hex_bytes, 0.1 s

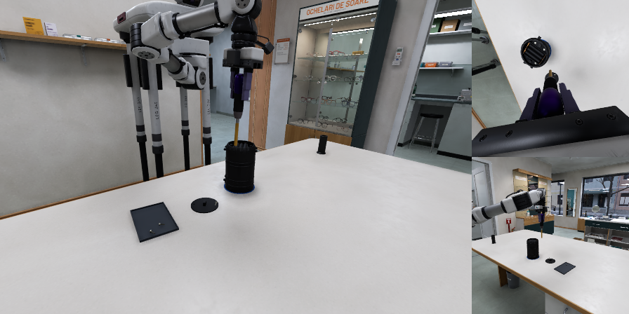R 12 45 654, -5 100 0, 69 3 -72, 35. Base. Camera 377, 1 34 94, 100 -3 0

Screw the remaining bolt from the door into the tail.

7958479118057D797EFEE800800800
